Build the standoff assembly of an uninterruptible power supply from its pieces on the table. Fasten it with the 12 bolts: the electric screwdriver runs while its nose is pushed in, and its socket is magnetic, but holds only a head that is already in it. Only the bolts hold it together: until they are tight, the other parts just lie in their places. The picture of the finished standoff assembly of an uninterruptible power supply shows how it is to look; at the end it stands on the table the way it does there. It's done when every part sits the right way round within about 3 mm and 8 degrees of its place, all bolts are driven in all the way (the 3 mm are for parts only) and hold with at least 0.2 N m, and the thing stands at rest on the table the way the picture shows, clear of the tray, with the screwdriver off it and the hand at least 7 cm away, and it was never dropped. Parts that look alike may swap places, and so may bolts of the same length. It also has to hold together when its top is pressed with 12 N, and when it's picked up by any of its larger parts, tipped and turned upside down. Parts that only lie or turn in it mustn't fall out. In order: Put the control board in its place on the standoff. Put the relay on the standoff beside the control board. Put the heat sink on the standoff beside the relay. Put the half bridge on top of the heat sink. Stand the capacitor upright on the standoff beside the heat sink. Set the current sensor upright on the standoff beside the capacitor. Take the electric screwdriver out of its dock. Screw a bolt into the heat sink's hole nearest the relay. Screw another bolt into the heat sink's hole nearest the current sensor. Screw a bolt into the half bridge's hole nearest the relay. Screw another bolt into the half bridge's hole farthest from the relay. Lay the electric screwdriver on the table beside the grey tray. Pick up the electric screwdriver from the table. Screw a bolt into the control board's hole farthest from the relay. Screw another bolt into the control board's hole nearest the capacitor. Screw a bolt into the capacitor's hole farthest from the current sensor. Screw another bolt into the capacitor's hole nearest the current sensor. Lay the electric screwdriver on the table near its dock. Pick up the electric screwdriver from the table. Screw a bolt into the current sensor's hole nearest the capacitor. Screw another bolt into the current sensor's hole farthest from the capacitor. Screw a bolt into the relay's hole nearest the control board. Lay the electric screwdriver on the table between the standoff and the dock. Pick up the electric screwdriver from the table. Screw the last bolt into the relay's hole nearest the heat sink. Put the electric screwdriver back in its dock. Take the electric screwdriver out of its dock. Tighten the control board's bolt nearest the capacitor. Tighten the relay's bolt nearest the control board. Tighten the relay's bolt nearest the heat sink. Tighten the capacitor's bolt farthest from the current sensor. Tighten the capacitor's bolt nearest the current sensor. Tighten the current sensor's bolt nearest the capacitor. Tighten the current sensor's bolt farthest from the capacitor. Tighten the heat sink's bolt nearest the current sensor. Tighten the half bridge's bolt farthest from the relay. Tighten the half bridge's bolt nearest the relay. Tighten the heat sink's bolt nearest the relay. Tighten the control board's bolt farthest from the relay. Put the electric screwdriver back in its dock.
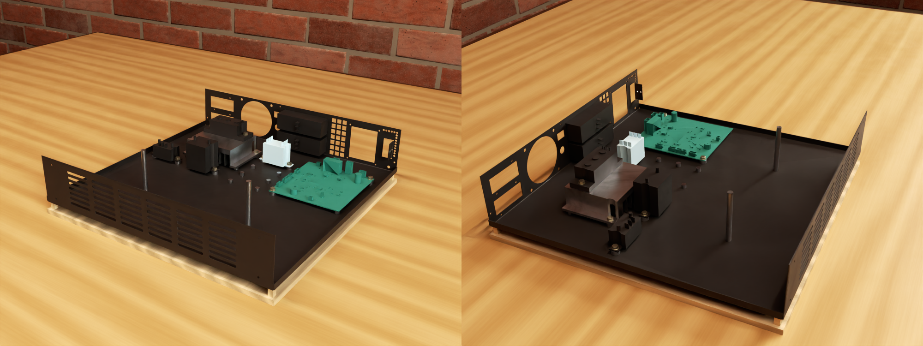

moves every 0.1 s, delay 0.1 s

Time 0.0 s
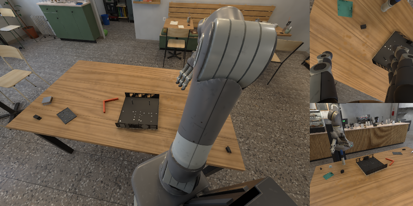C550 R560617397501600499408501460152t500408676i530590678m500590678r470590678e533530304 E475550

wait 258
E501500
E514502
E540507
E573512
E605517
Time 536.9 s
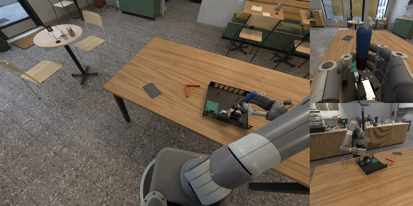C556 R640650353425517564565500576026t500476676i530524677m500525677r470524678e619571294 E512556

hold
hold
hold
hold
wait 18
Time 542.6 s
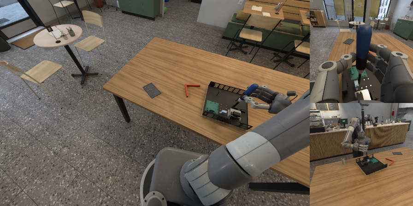C556 R634637357423518561562500578026t500476676i530525677m500525677r470524678e612563295 E512556

R462503527499494498500e478494523
R459506529499493498500
R459506531499493498500
R460505531499494498500
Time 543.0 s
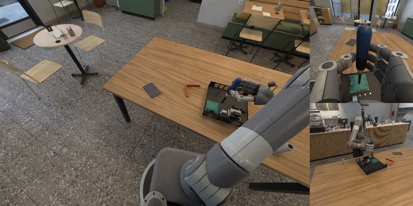C556 R617638369418521553554500584026t500476676i530525677m500525677r470524678e604560303 E512556

R459504531499494498500
R458503530499493498500r500485495
R457502527499493499500e476499520
R456502525500494499500
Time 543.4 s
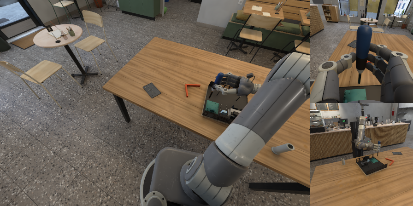C556 R599641383413524544545500589025t500476676i530525677m500525677r470524678e595559312 E512556

R454502523500494499500
R453501521499494499500
R452500519499494500500
R452500519500493500500
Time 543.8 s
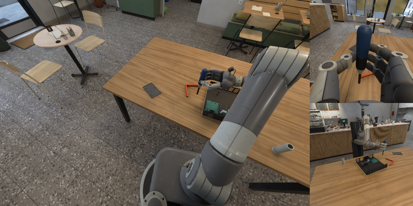C556 R578642393410526535536501593025t500476676i530525677m500525677r470524678e584559320 E512556

R453500519500493500500e476501514
R453499519500494500500
R453498518500494501500
R453497517500494501500
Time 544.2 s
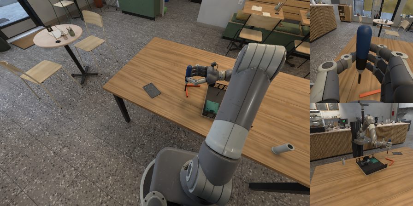C556 R557642401407525525526501597025t500476676i530525677m500525677r470524678e575559325 E512556

R453498517500495501500
R451498517501495501500e475505511
R452498517501495501500
R452499516500495501500
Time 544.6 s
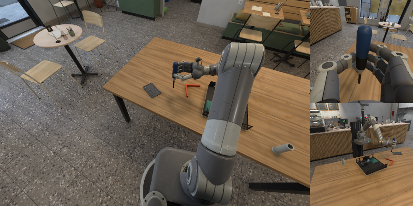C556 R536641409404524516517501599025t500476676i530524677m500525677r470524678e565561330 E512556

R452498515500495501500
R453498515501495501500
R454499516501496502500
R454501516500496502500e478514512
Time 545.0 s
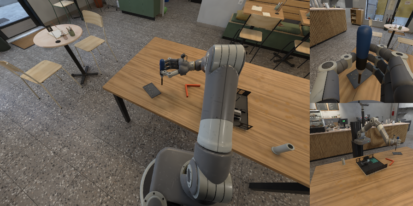C556 R515641416403522508509501600025t500476675i530524677m500525677r470524678e557565335 E512556

R455505514500496502500
R459512513501496502500
R466519511501497502500t500523491
R476524509
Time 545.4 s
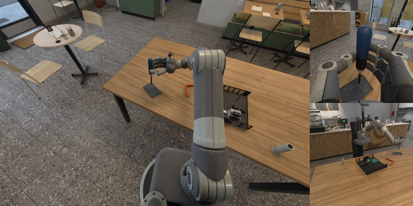C556 R496645423402519501501501600025t500476675i530524677m500525677r470524678e548573341 E512556

R484525506500500501500
R491520503
R496514501500500500500
R499506500
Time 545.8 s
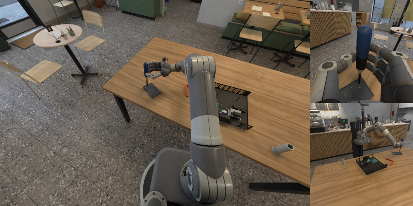C556 R488655425402518499500501600025t500476676i530524677m500525677r470524678e545584346 E512556

hold
hold
hold
hold
hold
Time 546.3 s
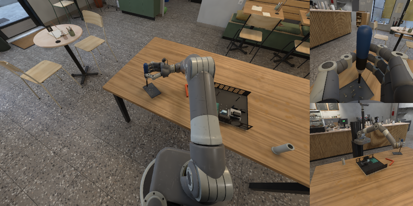C556 R489656425402518500500501600025t500476676i530524677m500525677r470524678e545584347 E512556

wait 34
Ri500488496
hold
hold
hold
hold
hold
hold
hold
hold
R503502501
R506505502
R506507502e500508503
R504508501m500487496
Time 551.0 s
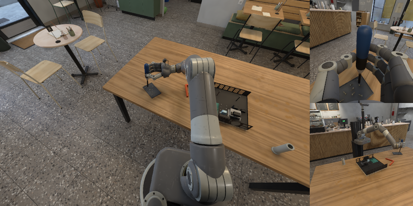C556 R490658426402518500500501600025t500476676i530524677m500525677r470524678e546585347 E512556

R502506501
R502504501
R502503500
hold
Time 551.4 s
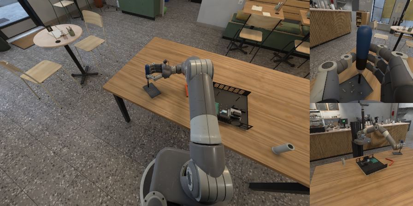C556 R491660426402518500500501600025t500476676i530524677m500525677r470524678e546588348 E512556

R500500500
hold
hold
hold
hold
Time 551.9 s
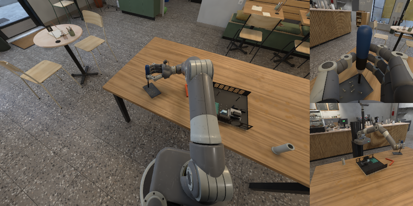C556 R491660426402518500500501600025t500476676i530524677m500525677r470524678e546588348 E512556

hold
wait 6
R501500500500501500500
R501501503500504500500
R502501506501508500500
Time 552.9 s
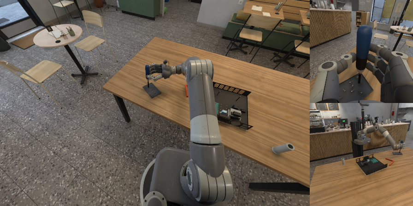C556 R491660427402518501501501600025t500476676i530524677m500525677r470524678e546587348 E512556

R503501508501513500500r500486495
R504501510500516500500
R504501511500518499500
R504501512500517499500
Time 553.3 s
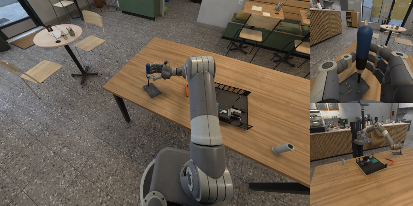C556 R492661430403518517518501598025t500476676i530525677m500525677r470523678e545582346 E512556

R503500511500513500500
R503501510500509500500
R503501509
R503500507501501499500r500487496
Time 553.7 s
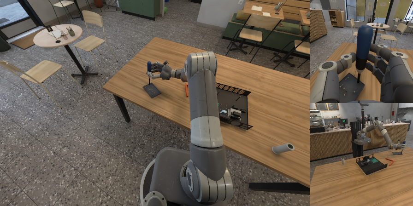C556 R494661435409518536537502593025t500476676i530525677m500525677r470523677e543576343 E512556

R502499506e497503502
R501498504r500488496
R499495501
R497492498503500498500
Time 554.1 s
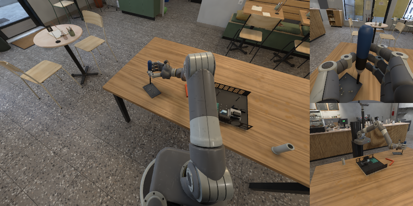C556 R495661437409519537538502592025t500476676i530525678m500525677r470523677e542577344 E512556

R490490492506499493500r500487496
R482493484510498487500
R473497478514497481500
R469503475517496477500
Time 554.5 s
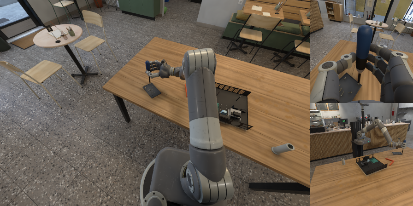C556 R489658433412528538535485592025t500476676i530525677m500525677r470524678e535567337 E512556

R469508474517494475500
R472513474516493474500
R475516475515492474500
R477520475514491475500e470486477
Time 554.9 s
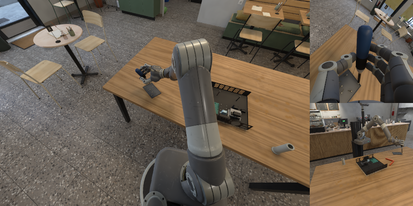C556 R476663422423549540515452587025t500476676i530525677m500525677r470524678e523556326 E512556

R480524476513490475500
R482527478512489475500
R487527480511489476500
R491525482509490479500
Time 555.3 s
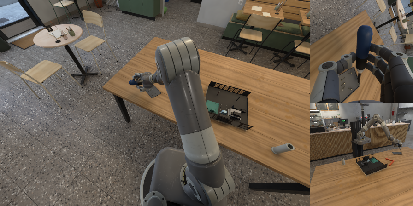C556 R469673413437566541485438577025t500476676i530525677m500525677r470524678e514554320 E512556

R495520488506493486500
R498515495503497493500
R500510499
R500505500
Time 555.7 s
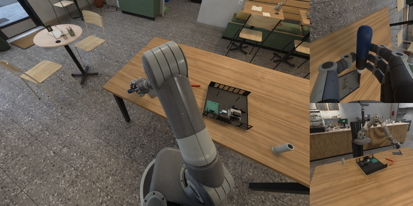C556 R466683408448575541463437568025t500476676i530524677m500525677r470524678e506555317 E512556

hold
R501501499499500500500
hold
hold
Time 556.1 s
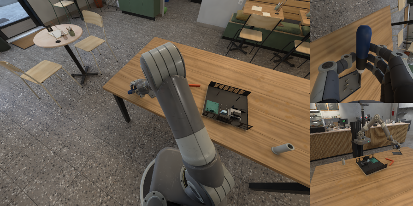C556 R466684408449575542462437568025t500476676i530524677m500525677r470524678e506556317 E512556

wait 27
Rt500524490
Ri500489496
hold
hold
hold
hold
R502500503499500502500
R504501506498500502500
R504501507
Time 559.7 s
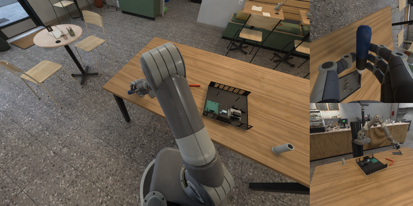C556 R466684408448575541462437568025t500476676i530524677m500525677r470524678e506556318 E512556

R503499506
R503500503
R503501503
R502501502
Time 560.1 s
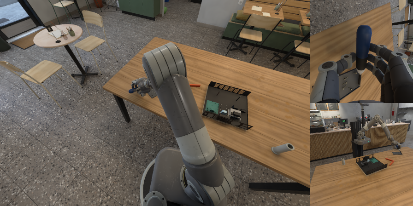C556 R468684411448575541462437568025t500476676i530524677m500525677r470524677e507557320 E512556

R502502501
R503502501
hold
R503501502
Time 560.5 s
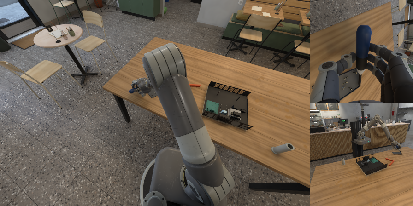C556 R469685411448575541462437568025t500476676i530524678m500525677r470524677e507558320 E512556

R504501503
hold
R504502502
R504501503
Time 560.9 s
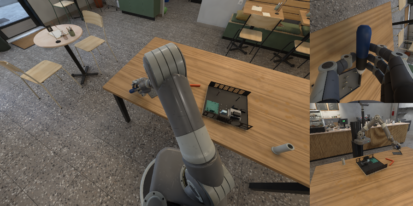C556 R469685411448575541462437568025t500476676i530524678m500525677r470524677e507558320 E512556

hold
R504501503
hold
R504501503
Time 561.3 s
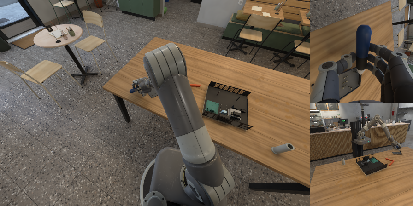C556 R469685412448575541462437568025t500476676i530524678m500525677r470524677e508558321 E512556

hold
hold
Ri500488496
R503499501
